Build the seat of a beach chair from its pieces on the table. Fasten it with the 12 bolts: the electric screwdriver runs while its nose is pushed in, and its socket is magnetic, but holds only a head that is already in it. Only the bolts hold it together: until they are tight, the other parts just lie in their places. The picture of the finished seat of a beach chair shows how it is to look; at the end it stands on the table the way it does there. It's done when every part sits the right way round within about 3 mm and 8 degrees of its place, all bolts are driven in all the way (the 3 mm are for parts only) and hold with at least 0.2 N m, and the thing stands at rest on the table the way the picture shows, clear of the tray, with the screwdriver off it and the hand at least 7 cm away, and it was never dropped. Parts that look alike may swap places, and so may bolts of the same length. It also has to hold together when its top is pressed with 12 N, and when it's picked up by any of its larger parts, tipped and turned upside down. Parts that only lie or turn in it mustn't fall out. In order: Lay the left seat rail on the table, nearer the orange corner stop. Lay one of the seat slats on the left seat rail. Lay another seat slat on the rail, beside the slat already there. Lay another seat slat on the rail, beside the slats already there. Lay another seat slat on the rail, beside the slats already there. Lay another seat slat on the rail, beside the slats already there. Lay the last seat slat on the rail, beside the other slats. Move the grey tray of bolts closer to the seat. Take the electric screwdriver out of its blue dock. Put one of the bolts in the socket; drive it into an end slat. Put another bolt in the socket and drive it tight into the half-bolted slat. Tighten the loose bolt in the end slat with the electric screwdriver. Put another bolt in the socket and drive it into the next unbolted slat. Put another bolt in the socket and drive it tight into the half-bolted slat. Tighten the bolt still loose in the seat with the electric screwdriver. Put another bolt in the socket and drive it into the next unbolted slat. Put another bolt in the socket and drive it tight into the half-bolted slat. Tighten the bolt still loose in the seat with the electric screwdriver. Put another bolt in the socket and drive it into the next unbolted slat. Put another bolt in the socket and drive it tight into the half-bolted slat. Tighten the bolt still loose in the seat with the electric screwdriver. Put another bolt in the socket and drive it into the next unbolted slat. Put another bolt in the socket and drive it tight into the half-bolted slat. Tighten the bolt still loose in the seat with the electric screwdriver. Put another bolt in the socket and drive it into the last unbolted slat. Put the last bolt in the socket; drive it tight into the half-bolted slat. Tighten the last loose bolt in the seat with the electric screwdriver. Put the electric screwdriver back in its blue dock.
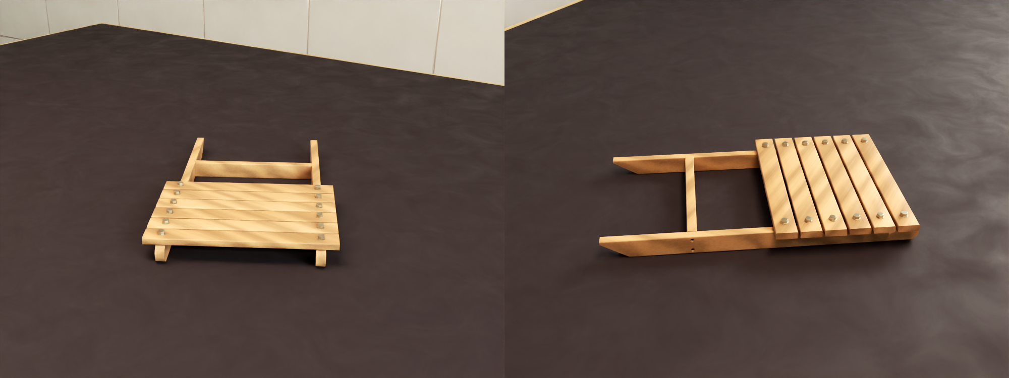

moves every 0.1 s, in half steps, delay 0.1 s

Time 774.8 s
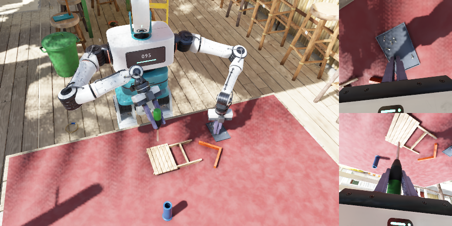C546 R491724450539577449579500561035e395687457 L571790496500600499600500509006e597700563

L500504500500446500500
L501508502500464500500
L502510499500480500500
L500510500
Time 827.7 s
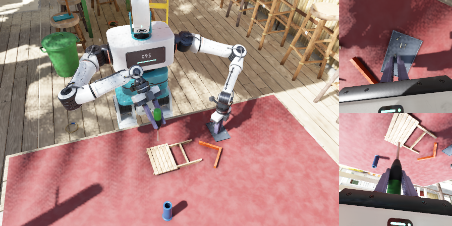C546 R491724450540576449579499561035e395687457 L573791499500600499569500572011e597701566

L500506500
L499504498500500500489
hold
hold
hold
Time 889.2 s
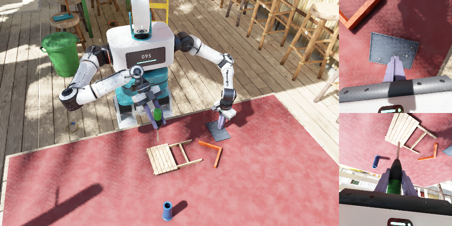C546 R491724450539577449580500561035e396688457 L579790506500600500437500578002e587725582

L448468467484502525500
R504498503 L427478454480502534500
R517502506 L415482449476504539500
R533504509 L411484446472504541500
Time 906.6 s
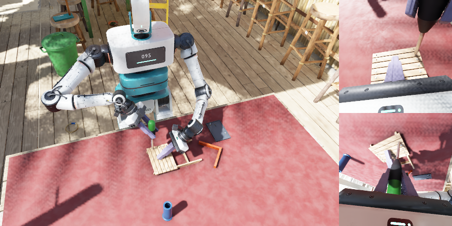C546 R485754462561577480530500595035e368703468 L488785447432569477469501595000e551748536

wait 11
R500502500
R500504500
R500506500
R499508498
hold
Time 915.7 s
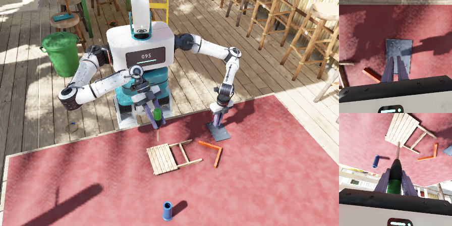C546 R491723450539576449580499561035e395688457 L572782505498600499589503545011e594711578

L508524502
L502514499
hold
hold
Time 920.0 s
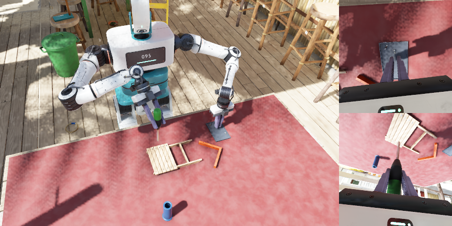C546 R491724450539576449580499561035e395688457 L574788507500600499591500541011e594712579

L493510516500506500500
L494512510
L497512504
L500512500
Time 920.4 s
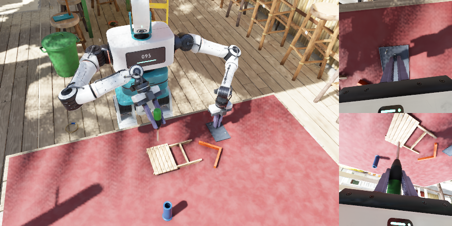C546 R491724450539576449580499561035e395688457 L573790509500600499593500538011e594711581

L500512500
L500508500
L500504500500500500489
hold
hold
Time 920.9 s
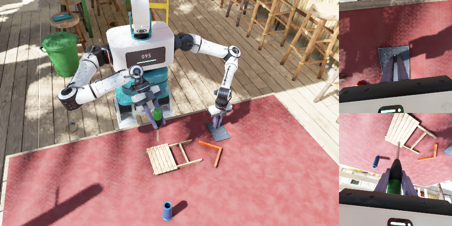C546 R491723450539576449580499561035e395688457 L573792509500600499593500538011e594712581

hold
L500500500
L498492501
L497480499498498501500
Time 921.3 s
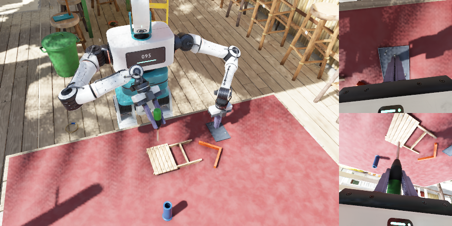C546 R491724450539576449580499561035e395688457 L573792509500600499593500538001e594712581

L485466490495490507500
L467460477492478518500
L444468460488458532500e503488505
R504500500 L421478448484444545500
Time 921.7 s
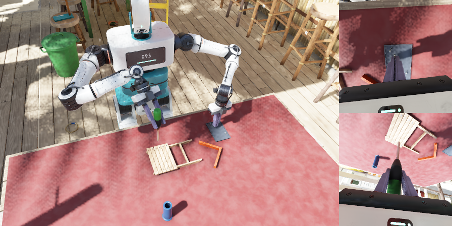C546 R491724450539576449580499561035e395688457 L570786507494600495589507546002e594709581

R516502505 L411482437486438553500
R531504510 L407480435490436560500
R547504515 L407478435496438564500
R561506519e566494496 L410478436501442568500
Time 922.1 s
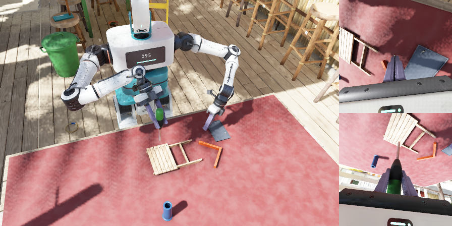C546 R495724451539577449580499561035e399688456 L552781494463590476550541576002e593711582

R566506521 L410478436506446570500
R562506521499498498500 L411476435510450572500
R547506515 L412474436515458574500
R531502510 L413470438519464576500
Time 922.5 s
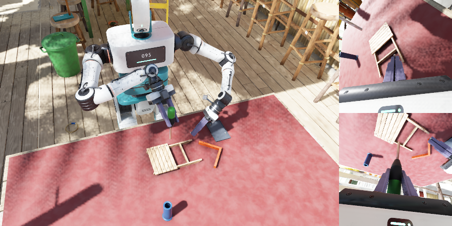C546 R509726455539576449579500561035e415687456 L532776479436564458491548587002e587723581

R515498506500500500500 L415470442522470577500
R504498503 L422472445523474574500
L436478455519484560500
L458484469513492541500
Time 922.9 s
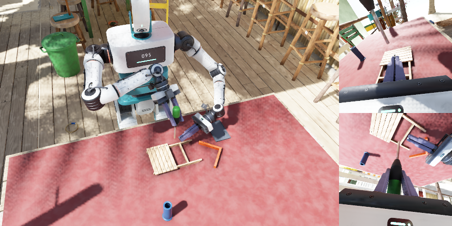C546 R513727457539576449579500561035e419688457 L515770466419528448450515585002e574741575

L480490484505496522500
L494498497
hold
hold
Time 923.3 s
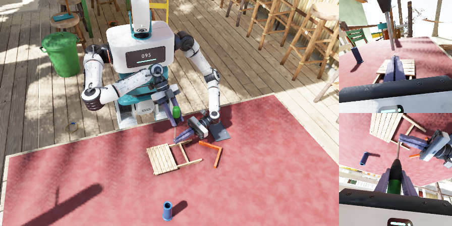C546 R513727457540576449579500561035e419688457 L509768461417514446445500584002e568746572

hold
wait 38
R498500501
R498506501
R499510503
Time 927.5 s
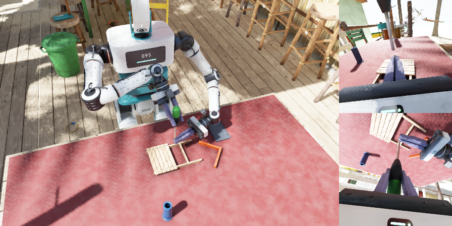C546 R513727457540576449579500561035e419688457 L509768461417514446445500584002e568746572

R499512503
R499512503 L500498500
R498508501
R498504501
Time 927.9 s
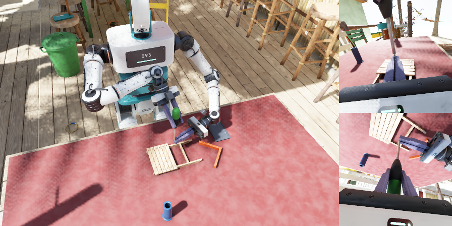C546 R512730457539576449579500561035e419689457 L509768461417514446445500584002e568746572

R500504500
R500502500500498500500
R498502501500496500500
R499500503500488500500 L500498500500506500500
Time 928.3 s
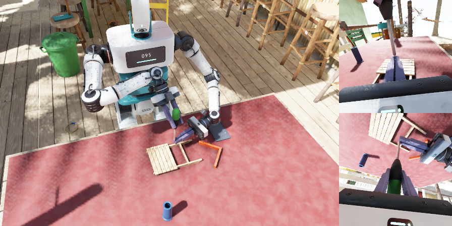C546 R512731457540576449579500562035e418690457 L509768461417514446445500584002e568746572

R502500504500478500500 L500498500500514500500
R505500504500472500500 L500498500500520500500
R503500505501468502500 L498498501500522500500
R503500505501466502500e461496499 L498498501500524500500
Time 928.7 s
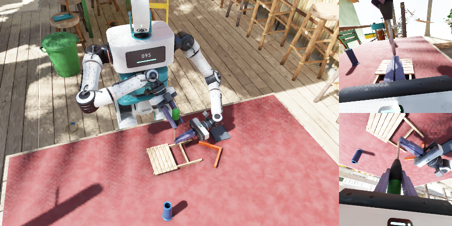C546 R513731458549576457567499574035e413691456 L509768461412515456455500589001e568746566

R503500505500468500500 L500498500500524500500
R503500505500468500500 L500498500500524500500
R503498505500468500500 L500498500500524500500
R503500505500468500500 L500500500500524500500
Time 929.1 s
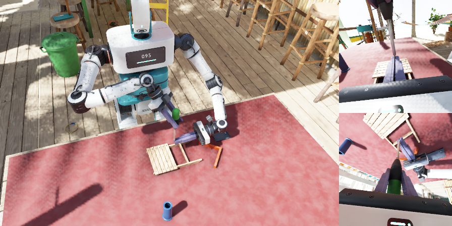C546 R514731459558576470546500589035e404691456 L509768461405515473473500596002e568744555

R503500505501468502500 L500500500500524500500
R501500506501468502500 L498500501500524500500
R499500507500468500500 L500500500499524498500
R500500504499476498500 L500500500500522500500
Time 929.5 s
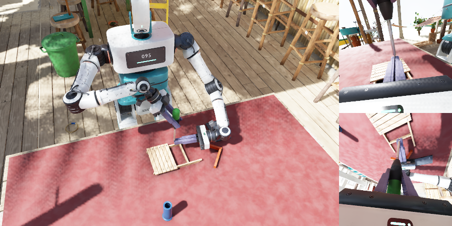C546 R514731461563576485523500597035e399692456 L509768461401514491491500600002e566741541

R501500502500486500500 L500498500502518499500
R501500502500492500500 L500498500500510500500
L500500500
L500500500500500500500
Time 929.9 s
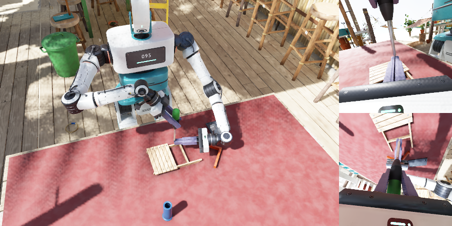C546 R514731461564576492512500599035e397693457 L509768461401514502502500600001e562737531

R500498500
hold
hold
hold
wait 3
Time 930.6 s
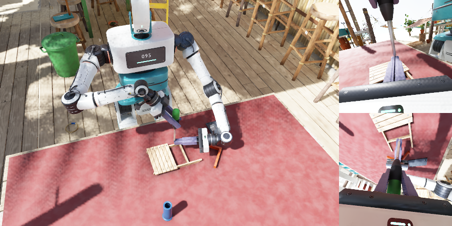C546 R514731461564576492513500599035e397693457 L509768461401514502502500600001e562737530

R500498500500502500500 L500500500500498500500
R499498498500510500500 L500500500500492500500
R499498498500518500500e506490499 L500500500500486500500
R499498498500526500500 L501500502500480500500e524520555
R498498496500530500500 L501500502500476500500
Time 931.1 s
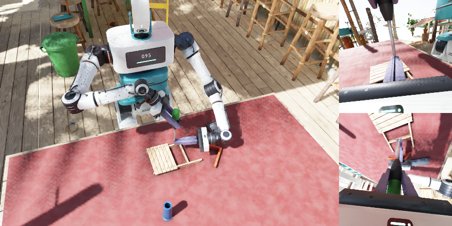C546 R514731461563576487520500598035e397692457 L509768461401515497497500600002e564738535

R497498495500532500500 L500500500500474500500
R497496495500532500500 L500498500500474500500
R497498495500532500500e530488497 L500500500500474500500
R497498495500532500500 L502502499498474501500
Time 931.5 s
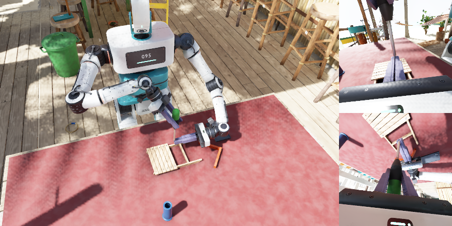C546 R514731460559576473543500590035e402692456 L509768461404515478478500597001e568743550

R497498495500532500500 L500500500499476503500
R495498496500532500500 L500500500501476502500
R495498496500532500500 L500500500500476500500
R496498497500530500500 L502500499500476500500
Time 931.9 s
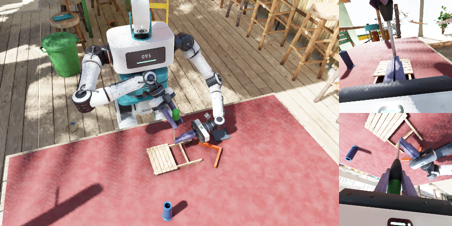C546 R513731458550577459563500577035e410690456 L509768461410514460459500591002e569746563

R496498497500528500500 L502500499500480500500
R496498497500522500500 L500500500500484500500
R497498499500512500500
R498498501
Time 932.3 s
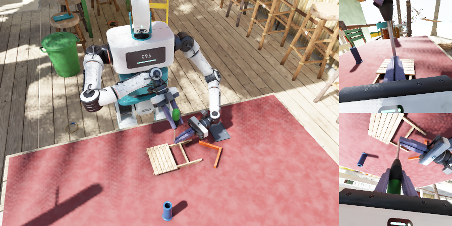C546 R513731457540576450578500562035e418690457 L509768461417515446445500584002e569746572

L500500500
hold
hold
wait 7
L500500500498500501514
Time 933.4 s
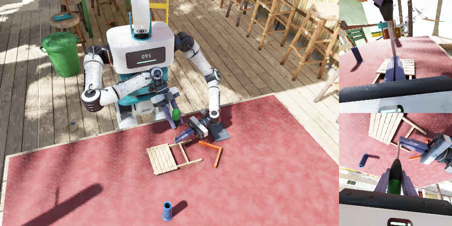C546 R512731457540576449579500561035e418690457 L509768461418515445445500583002e569747572

L500500500498500501512
hold
hold
hold
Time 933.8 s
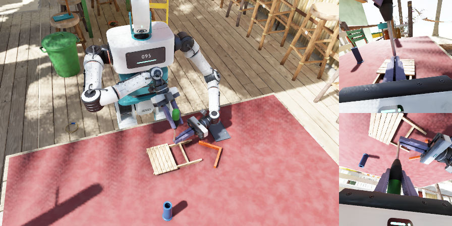C546 R512731457540576449579500561035e418690457 L509768461417514445445500583014e568747572

hold
R495498498
R488498495
R481498486500494500500
